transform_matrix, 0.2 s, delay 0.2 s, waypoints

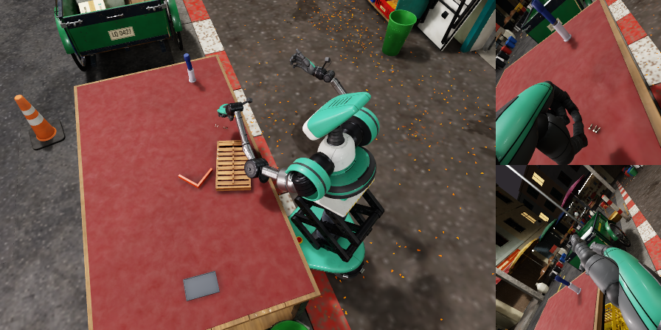R 608 -352 286, 64 76 4, 76 -64 3, 0, tips 64 96 80, 23 80 105, 5 84 111, -13 78 105, -32 68 91. L 721 51 93, 3 -1 -100, -97 22 -4, 0, tips 17 -38 106, 19 -51 108, 7 -43 72, -10 -40 63, -21 -40 57. Base. Camera -275 955 1579, 39 -41 -83, -74 -67 -2
right matrix: -0.048 0.764 0.644 0.608 -0.007 -0.645 0.764 -0.352 0.999 0.032 0.036 0.286; gripper: 0.000; thumb: 0.064 0.096 0.080; index: 0.023 0.080 0.105; middle: 0.005 0.084 0.111; ring: -0.013 0.078 0.105; little: -0.032 0.068 0.091
left matrix: -0.224 -0.974 0.035 0.721 -0.975 0.224 -0.014 0.051 0.005 -0.037 -0.999 0.093; gripper: 0.000; thumb: 0.017 -0.038 0.106; index: 0.019 -0.051 0.108; middle: 0.007 -0.043 0.072; ring: -0.010 -0.040 0.063; little: -0.021 -0.040 0.057
base: 0.000 0.000 0.000

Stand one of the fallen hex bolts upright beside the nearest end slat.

right matrix: -0.049 0.768 0.639 0.608 -0.010 -0.640 0.769 -0.352 0.999 0.031 0.039 0.286; gripper: 0.001; thumb: 0.065 0.096 0.080; index: 0.023 0.079 0.105
left matrix: -0.224 -0.974 0.034 0.719 -0.974 0.224 -0.014 0.053 0.006 -0.036 -0.999 0.094; thumb: 0.018 -0.039 0.106; index: 0.019 -0.050 0.107; middle: 0.006 -0.043 0.072; ring: -0.010 -0.040 0.064; little: -0.021 -0.040 0.058
base: 0.000 0.000 -0.001
